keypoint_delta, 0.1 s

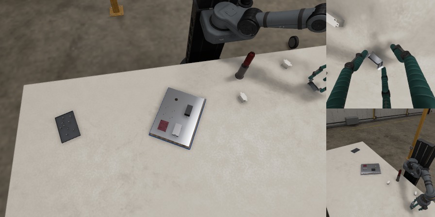R 795 947 553, -16 99 -2, 87 15 46, 82. Base. Camera 1002, -2 92 40, 100 2 0

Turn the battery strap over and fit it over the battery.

R459485477500503541492493525
